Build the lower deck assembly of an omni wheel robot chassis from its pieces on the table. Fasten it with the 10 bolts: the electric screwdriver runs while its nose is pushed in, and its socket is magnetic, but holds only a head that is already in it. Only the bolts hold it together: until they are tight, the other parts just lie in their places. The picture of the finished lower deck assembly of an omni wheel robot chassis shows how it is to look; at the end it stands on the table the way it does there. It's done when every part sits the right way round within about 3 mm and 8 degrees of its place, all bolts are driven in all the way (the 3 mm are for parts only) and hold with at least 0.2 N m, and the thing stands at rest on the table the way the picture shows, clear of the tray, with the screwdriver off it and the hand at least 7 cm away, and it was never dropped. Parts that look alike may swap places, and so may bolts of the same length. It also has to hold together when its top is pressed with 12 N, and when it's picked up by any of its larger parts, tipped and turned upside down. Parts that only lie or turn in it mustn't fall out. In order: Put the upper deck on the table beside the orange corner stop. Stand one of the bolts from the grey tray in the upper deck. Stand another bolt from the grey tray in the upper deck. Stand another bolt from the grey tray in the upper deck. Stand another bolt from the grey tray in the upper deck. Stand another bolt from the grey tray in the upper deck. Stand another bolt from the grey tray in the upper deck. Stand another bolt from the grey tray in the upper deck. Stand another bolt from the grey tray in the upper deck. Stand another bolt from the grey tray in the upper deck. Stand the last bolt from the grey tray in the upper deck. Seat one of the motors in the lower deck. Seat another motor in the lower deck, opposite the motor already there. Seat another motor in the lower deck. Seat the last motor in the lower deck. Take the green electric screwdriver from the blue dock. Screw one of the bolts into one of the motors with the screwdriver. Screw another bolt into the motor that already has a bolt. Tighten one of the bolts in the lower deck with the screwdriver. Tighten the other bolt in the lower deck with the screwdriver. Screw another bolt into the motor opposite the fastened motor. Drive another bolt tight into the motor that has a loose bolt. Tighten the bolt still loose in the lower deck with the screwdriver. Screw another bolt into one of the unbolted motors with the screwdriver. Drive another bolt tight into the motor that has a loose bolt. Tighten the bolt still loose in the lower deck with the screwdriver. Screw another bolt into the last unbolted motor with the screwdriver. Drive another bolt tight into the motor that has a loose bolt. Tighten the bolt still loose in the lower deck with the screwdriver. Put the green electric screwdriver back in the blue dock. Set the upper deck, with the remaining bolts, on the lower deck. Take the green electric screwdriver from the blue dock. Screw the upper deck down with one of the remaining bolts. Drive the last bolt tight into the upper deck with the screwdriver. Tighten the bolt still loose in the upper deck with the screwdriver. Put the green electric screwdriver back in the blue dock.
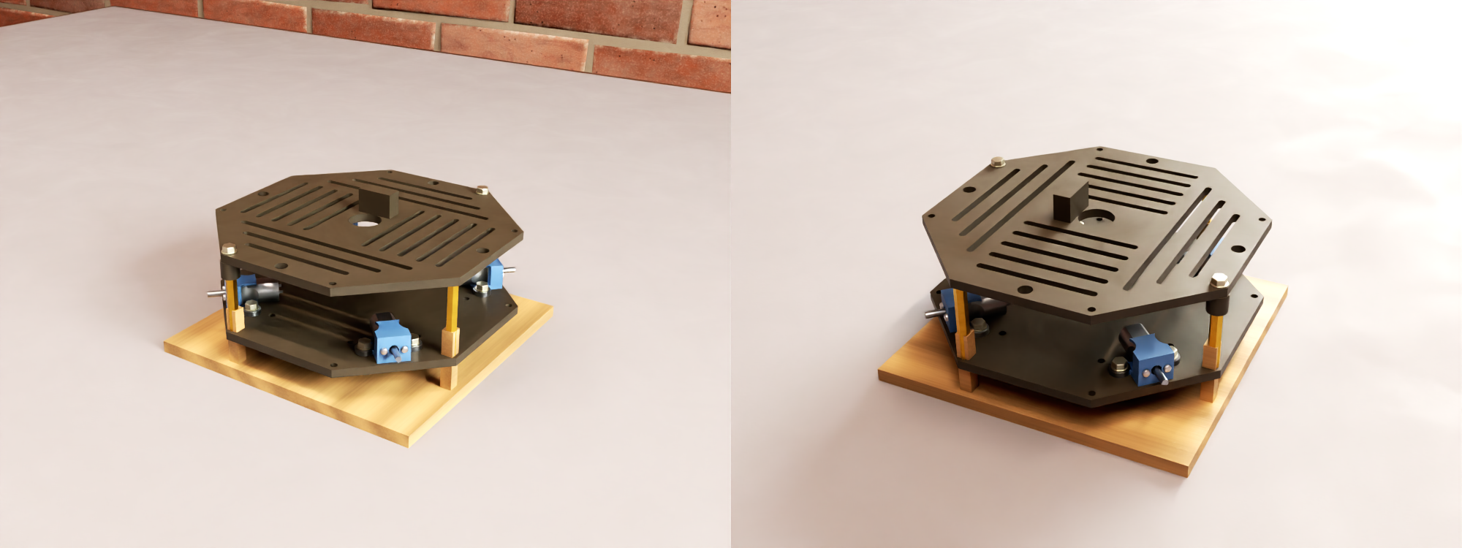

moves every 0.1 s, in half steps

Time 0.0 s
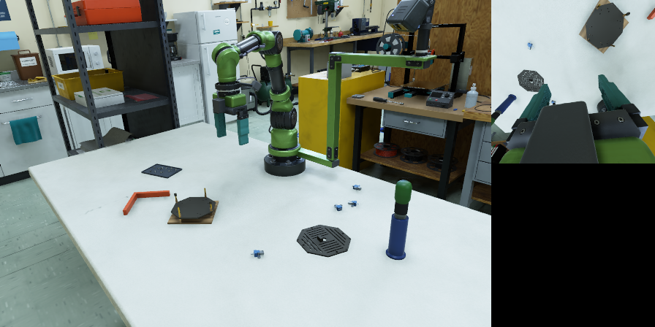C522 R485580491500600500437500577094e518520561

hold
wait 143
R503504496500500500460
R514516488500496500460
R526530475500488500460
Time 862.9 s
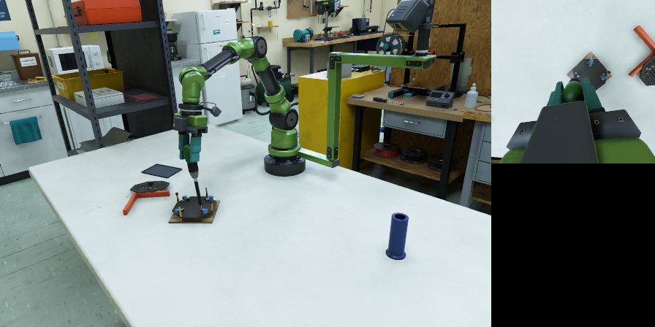C522 R452593490488598482422502563036e504523563

R498512502
R498522500
R498522500
hold
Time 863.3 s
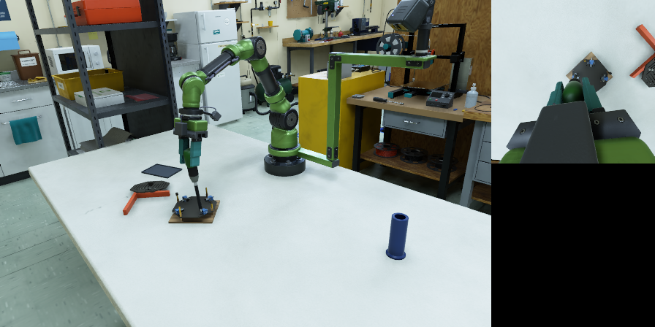C522 R452597490488598482422502563036e503523562

R500500502
hold
R500498500
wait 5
R500500500
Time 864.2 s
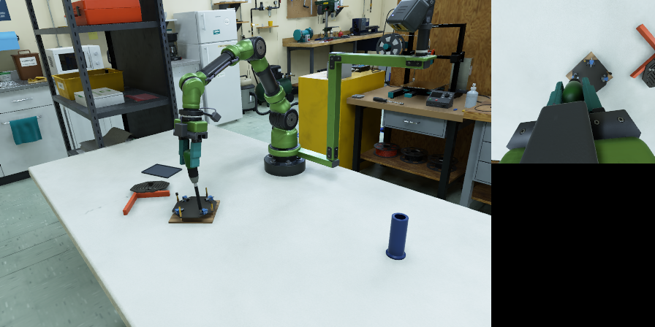C522 R452597491488598482422502563036e503523562

R500504500
R500506500
hold
hold
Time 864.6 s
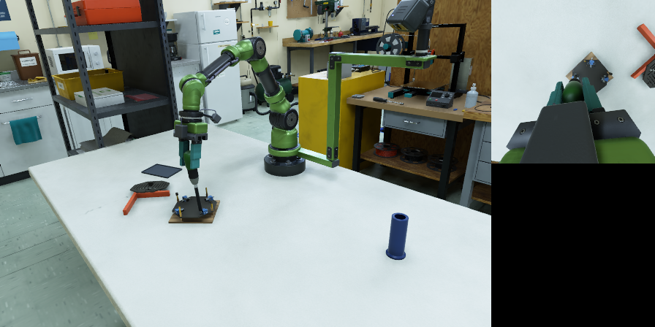C522 R452598491488598482422502563036e503524562

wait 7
R500502500
R500506500
R502508502
hold
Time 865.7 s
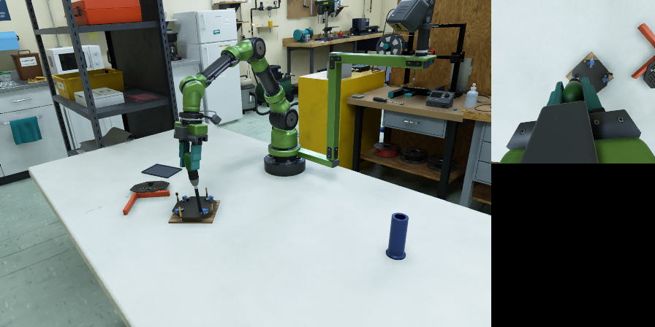C522 R452599491488598482422502563036e503524562

R500500500
hold
R500500500
hold
hold
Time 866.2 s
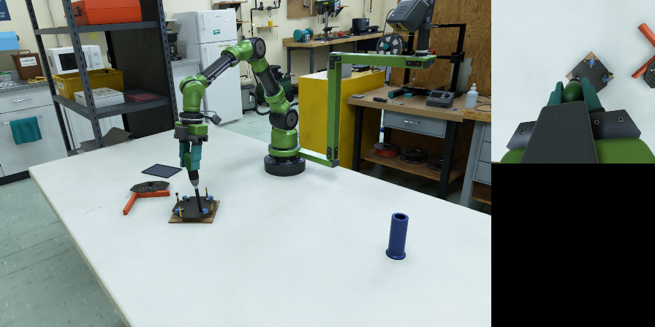C522 R452599491488598482422502563036e503524562

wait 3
R500504500
R500510500
R502514500
hold
hold
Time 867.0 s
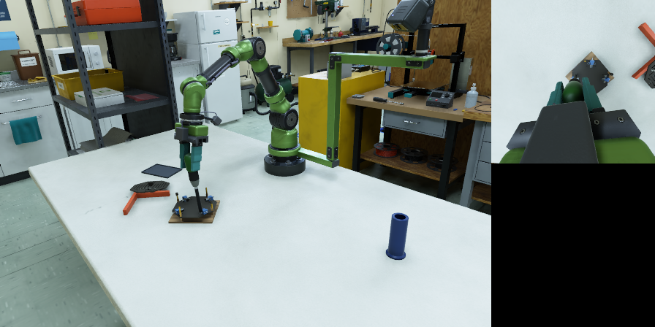C522 R452600491487597482422502563036e503524562

hold
hold
hold
hold
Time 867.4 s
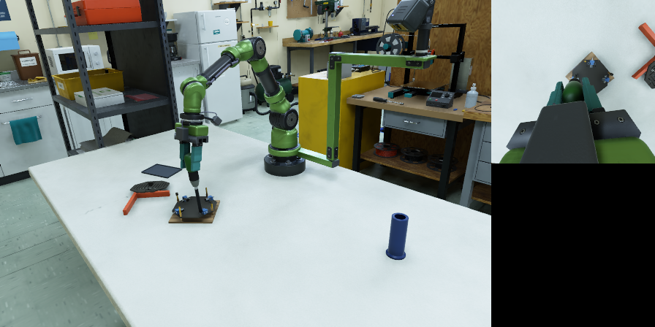C522 R452600491487597481422502563036e503524562

hold
hold
hold
hold
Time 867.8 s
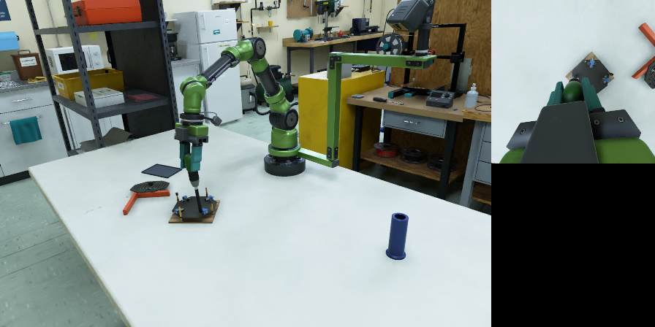C522 R452600491487597481422502563036e503524562

hold
hold
hold
hold
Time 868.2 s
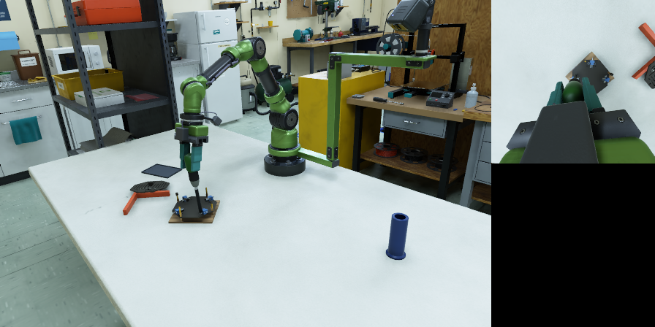C522 R452600491487597481422502563036e503524562

hold
hold
hold
hold
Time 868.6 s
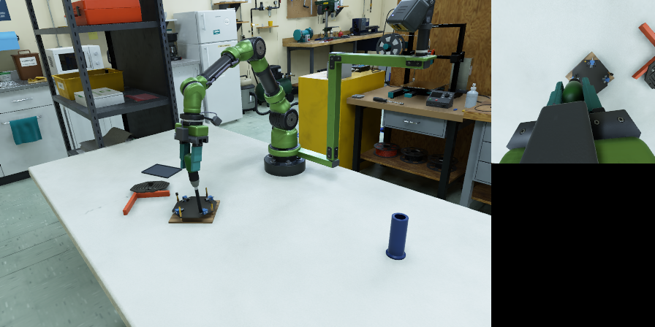C522 R452600491487597481422502563036e503524562

hold
hold
hold
hold
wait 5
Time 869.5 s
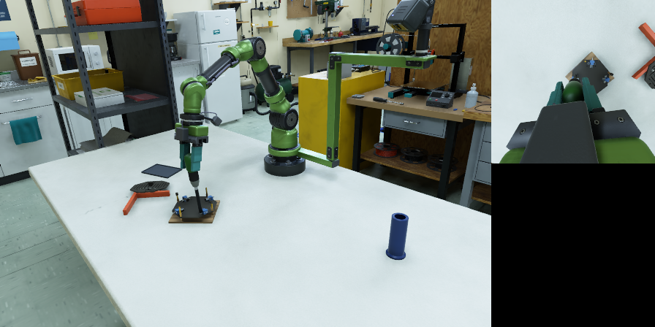C522 R452600491487597481422502563036e503524562

hold
hold
R500508502
hold
R500510500
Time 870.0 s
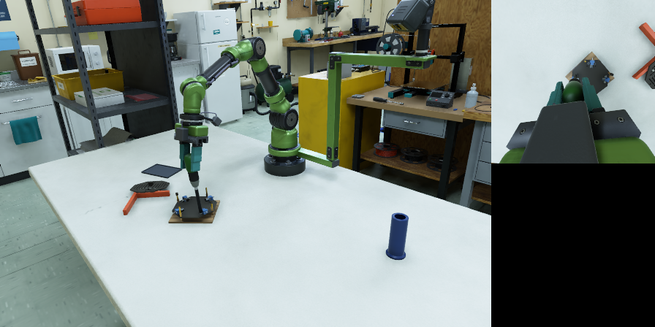C522 R452601491488597481422502563036e503524562

hold
R502510500
hold
hold
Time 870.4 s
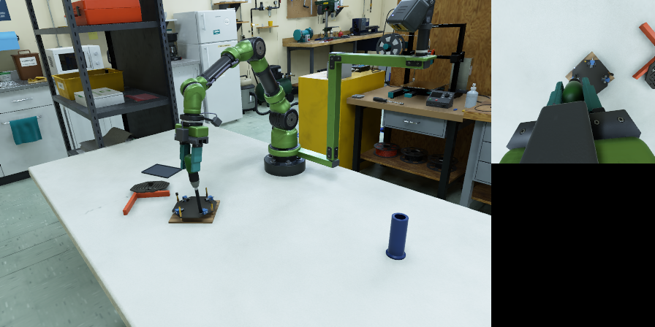C522 R452601491487597481422502563036e503524562

hold
hold
hold
hold
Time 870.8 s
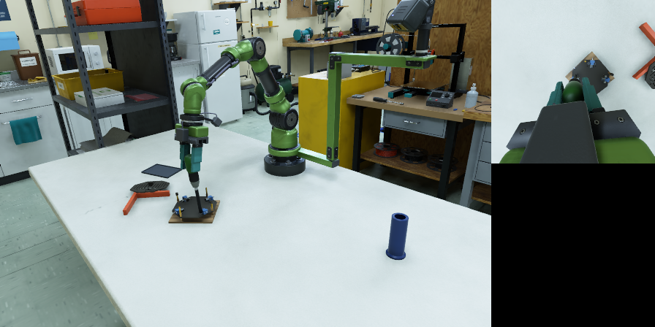C522 R452601491487597481422502563036e503524562

hold
hold
hold
hold
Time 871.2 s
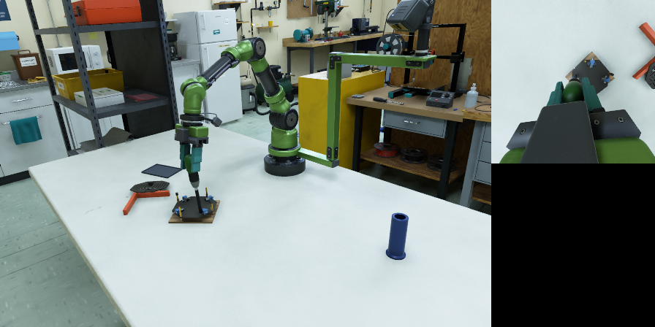C522 R452601491487597481422502563036e503524562

hold
hold
hold
hold
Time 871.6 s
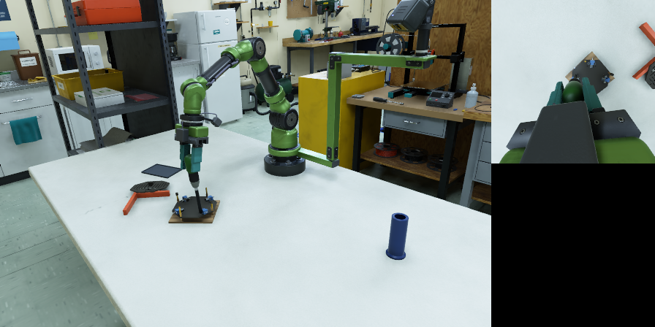C522 R452601491487597481422502563036e503524562

hold
R500508500
hold
hold
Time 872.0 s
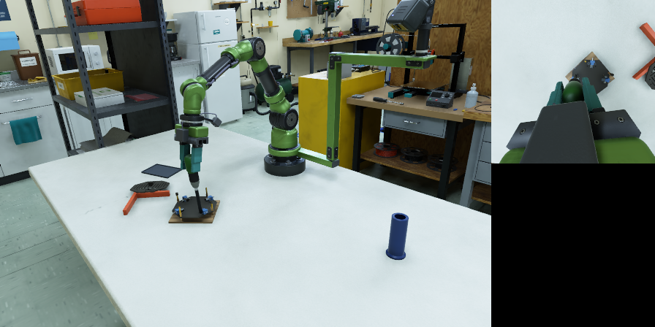C522 R452601491488597481422502563036e502524562

hold
hold
hold
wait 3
R498506500503500496500
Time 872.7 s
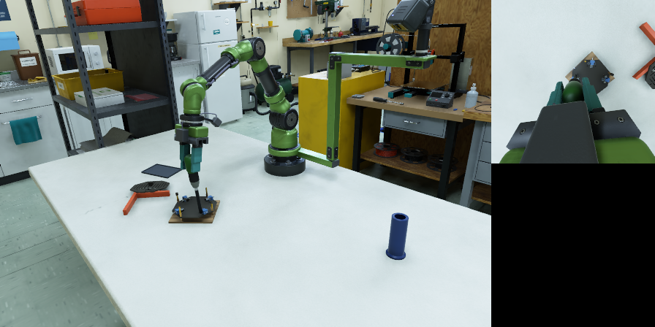C522 R452601491488597482422502563036e502524562

R489502494505500491500
R485502492508500489500
R491502495
hold
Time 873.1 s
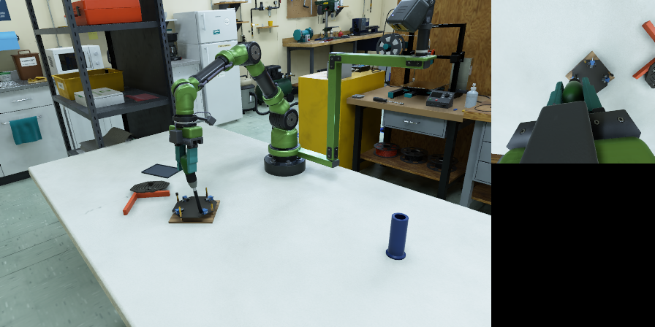C522 R450601489493599485422504563036e499527559

R498502500500500500500
hold
R498504500
R500508500
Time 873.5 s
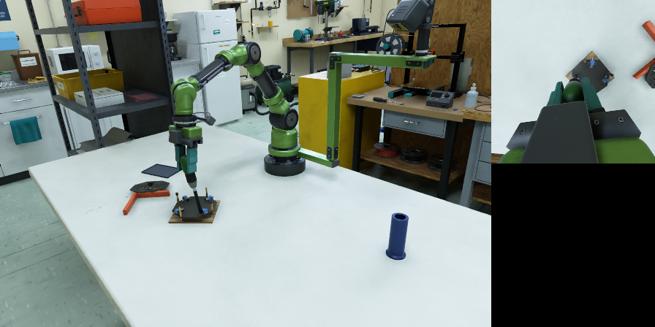C522 R449601489494599485423505563036e498527559

R500510500
hold
R500508500
hold
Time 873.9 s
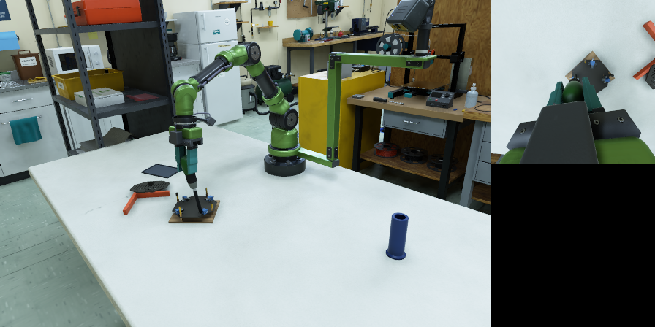C522 R450602489494599485422505563036e498527559

hold
hold
hold
hold
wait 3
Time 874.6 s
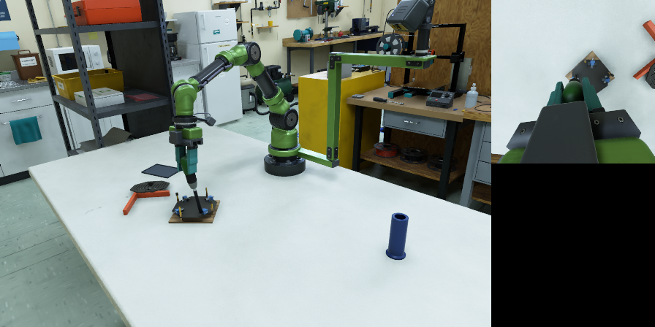C522 R450602489494599485422504563036e498527559

R500504500
R500498500
R500496500
hold
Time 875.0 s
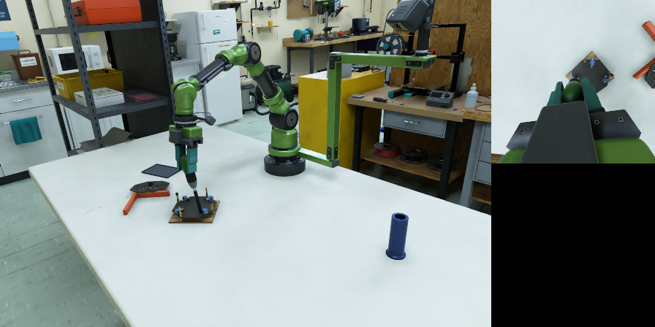C522 R450601489493599485422504563036e498527559

hold
hold
hold
hold
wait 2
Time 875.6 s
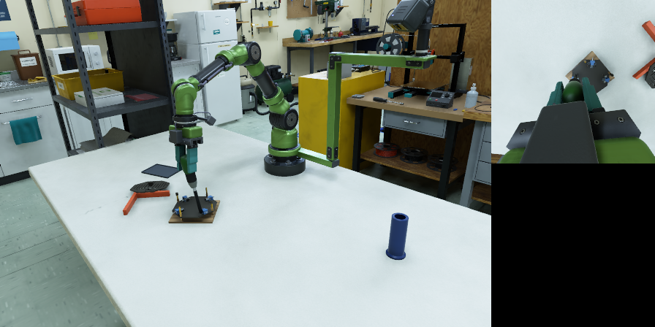C522 R450601489493599485422504563036e498527559

hold
hold
R497500508494500497500
R495500522484502496500
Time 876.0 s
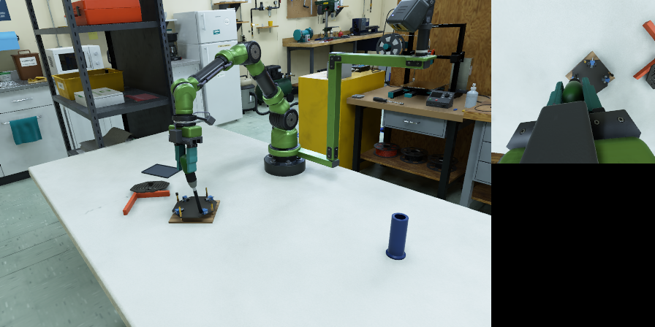C522 R449601491495598482423507563036e498527560

R492500527481502493500
R489500519487500490500
R481502509494500483500
R468506510495500475500
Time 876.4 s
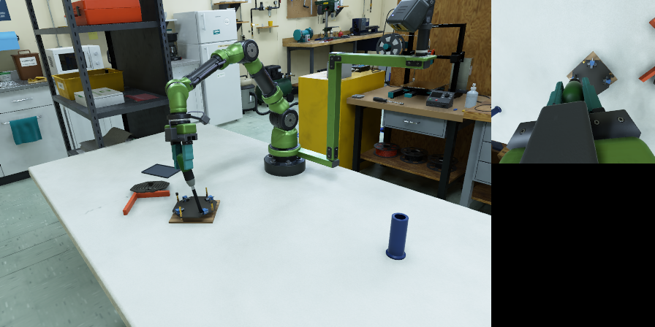C522 R446601494504596473424520562036e496526565

R460510513492500471500
R460514513492502469500
R466512509493502475500
R479504505496500485500
